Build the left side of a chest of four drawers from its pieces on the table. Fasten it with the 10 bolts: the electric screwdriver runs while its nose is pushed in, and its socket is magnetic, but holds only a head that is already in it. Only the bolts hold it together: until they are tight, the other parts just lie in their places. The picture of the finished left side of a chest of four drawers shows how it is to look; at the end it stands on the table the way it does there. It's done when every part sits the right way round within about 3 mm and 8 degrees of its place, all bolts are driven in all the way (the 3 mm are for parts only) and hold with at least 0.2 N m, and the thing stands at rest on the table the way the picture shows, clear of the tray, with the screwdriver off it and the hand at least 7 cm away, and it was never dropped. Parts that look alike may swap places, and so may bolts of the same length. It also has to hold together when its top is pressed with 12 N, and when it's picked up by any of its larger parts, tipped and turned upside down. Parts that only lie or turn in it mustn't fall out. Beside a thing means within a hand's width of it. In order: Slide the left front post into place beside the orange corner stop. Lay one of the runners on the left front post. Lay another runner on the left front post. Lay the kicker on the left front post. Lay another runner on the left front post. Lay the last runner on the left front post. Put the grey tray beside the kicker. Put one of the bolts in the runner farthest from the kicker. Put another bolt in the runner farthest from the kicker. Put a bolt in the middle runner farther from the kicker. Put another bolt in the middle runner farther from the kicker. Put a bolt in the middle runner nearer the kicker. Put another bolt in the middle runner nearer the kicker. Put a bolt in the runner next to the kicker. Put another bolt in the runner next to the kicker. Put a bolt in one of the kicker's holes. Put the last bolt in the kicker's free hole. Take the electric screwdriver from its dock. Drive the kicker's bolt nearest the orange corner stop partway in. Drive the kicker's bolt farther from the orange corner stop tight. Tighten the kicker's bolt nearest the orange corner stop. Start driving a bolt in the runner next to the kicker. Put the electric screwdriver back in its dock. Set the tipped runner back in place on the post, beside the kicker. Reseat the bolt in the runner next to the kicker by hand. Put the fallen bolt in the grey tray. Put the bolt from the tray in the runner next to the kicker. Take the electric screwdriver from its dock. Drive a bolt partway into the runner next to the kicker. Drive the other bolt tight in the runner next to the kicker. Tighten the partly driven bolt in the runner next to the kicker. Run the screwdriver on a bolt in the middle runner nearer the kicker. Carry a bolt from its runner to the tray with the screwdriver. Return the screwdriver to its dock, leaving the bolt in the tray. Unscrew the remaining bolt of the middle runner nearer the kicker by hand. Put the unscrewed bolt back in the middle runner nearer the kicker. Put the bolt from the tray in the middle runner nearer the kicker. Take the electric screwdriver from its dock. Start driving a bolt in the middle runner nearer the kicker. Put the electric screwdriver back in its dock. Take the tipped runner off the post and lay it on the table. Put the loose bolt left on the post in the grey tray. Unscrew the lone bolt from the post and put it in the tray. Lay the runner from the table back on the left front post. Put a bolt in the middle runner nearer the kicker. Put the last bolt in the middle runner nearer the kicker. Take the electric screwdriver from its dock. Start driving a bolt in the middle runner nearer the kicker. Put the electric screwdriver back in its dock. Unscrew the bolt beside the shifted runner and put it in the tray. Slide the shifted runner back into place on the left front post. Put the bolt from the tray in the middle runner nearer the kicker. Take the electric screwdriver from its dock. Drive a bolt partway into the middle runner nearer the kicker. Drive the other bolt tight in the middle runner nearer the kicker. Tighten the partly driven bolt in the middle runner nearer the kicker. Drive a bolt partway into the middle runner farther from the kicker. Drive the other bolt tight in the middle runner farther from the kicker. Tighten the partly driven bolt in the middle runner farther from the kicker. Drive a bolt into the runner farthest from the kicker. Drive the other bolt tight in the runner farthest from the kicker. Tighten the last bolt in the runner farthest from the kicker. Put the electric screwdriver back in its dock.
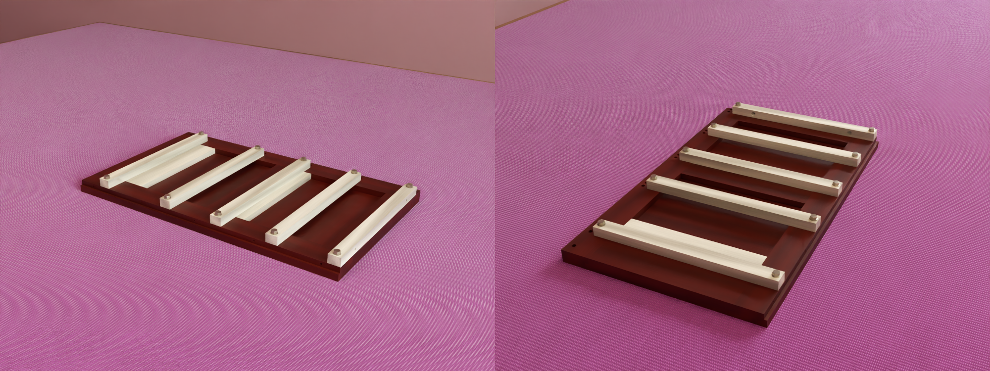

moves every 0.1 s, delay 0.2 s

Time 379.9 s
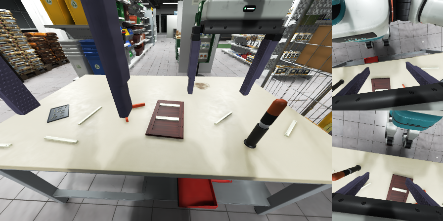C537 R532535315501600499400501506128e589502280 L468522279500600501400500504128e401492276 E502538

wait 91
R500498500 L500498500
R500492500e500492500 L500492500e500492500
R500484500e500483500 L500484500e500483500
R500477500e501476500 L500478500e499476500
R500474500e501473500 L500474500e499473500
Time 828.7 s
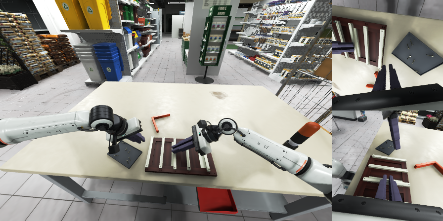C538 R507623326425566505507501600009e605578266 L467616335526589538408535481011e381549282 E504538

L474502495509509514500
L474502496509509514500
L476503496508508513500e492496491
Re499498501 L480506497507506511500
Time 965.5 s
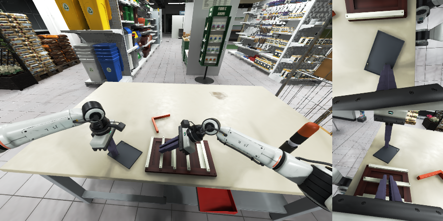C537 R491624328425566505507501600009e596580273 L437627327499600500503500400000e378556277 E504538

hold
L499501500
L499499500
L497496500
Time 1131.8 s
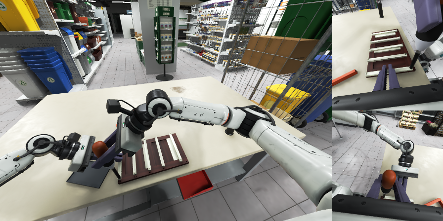C538 R448585294426564478472501596036e569562313 L450620318571567521529499404008e378570232 E484538

R502490503
R503488507500500501500
R509490521499500503500
R516494536498500505500
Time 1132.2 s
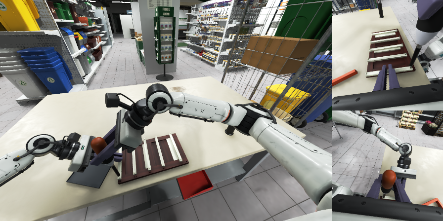C538 R449581296426564478472501596036e569560314 L450620318571567521529499404008e378570232 E484538

R521497544498500507500
R520497546498500507500
R506498546498500507500
R489498545498500507500
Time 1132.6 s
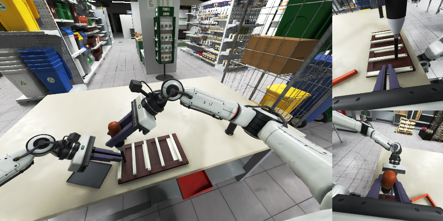C538 R456578311421557477472501596036e577562312 L450620318571567521529499404008e378570232 E484538

R478499541499501506500
R474500537499501506500
R480503526499501505500
R489508513
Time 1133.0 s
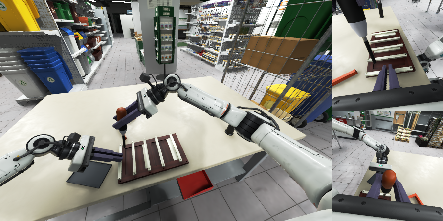C538 R451578330416549475472501596036e572565311 L450620318571567521529499404008e378570232 E484538

R496508504
R499504500
R499502500
hold
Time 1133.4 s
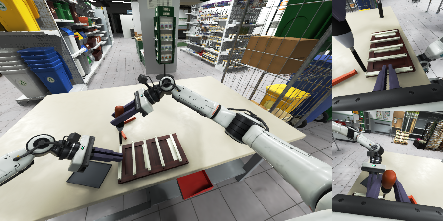C538 R447581335414545475473501596036e565567312 L450620318571567521529499404008e378570232 E484538

R500501500
hold
hold
R500499500
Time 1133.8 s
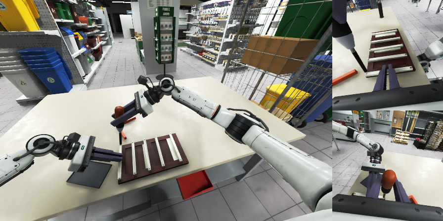C538 R447582335415546475473501596036e565567311 L450620318571567521529499404008e378570232 E484538

hold
hold
hold
hold
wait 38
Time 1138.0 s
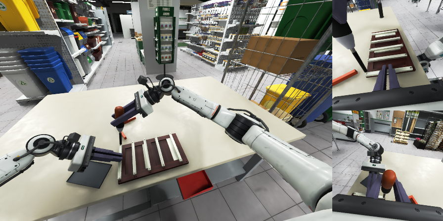C538 R447582335415546475473501596036e565567311 L450620318571567521529499404008e378570232 E484538

hold
hold
hold
hold
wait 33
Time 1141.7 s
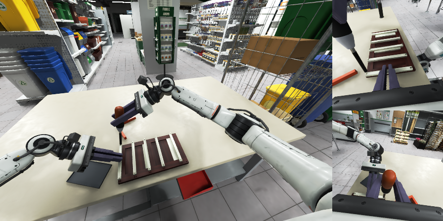C538 R447582335415546475473501596036e565567311 L450620318571567521529499404008e378570232 E484538

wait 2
R500501500
R500504499
R500505499
R500503500
R500502500501499500500
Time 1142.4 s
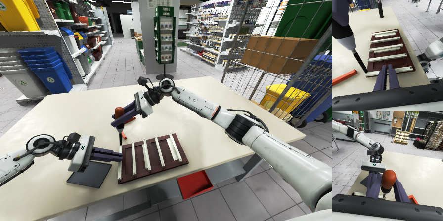C538 R447583335415546475473501596036e565568311 L450620318571567521529499404008e378570232 E484538

hold
R499502501500500500500
R498502503
R498502502
